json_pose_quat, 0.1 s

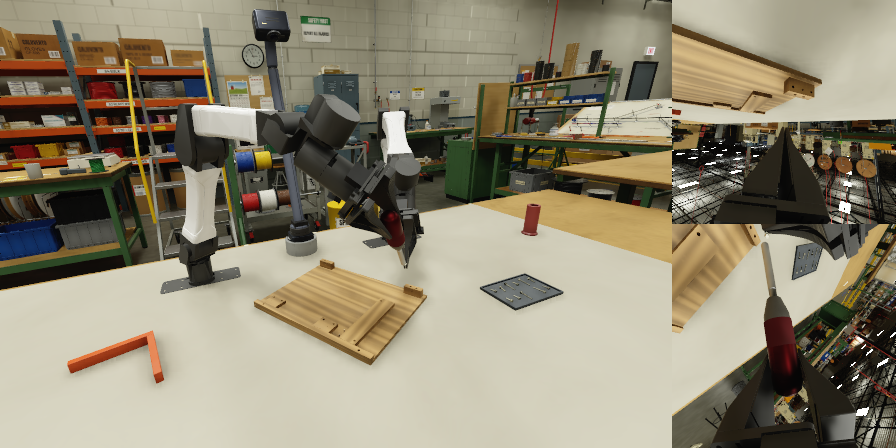R 453 51 975, 45 66 -60, -27 74 62, 35. L 362 147 840, 67 -44 -60, 61 78 12, 1. Camera 891 -222 1161, -88 34 -33, 38 93 -5
{"right": {"position": [0.453, 0.051, 0.975], "rotation": [0.270, -0.040, 0.892, 0.359], "gripper": 0.035}, "left": {"position": [0.362, 0.147, 0.840], "rotation": [0.438, 0.315, 0.836, -0.096], "gripper": 0.001}}

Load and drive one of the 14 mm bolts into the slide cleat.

{"right": {"position": [0.454, 0.051, 0.976], "gripper": 0.025}, "left": {"position": [0.365, 0.143, 0.842], "rotation": [0.439, 0.316, 0.835, -0.096], "gripper": 0.000}}
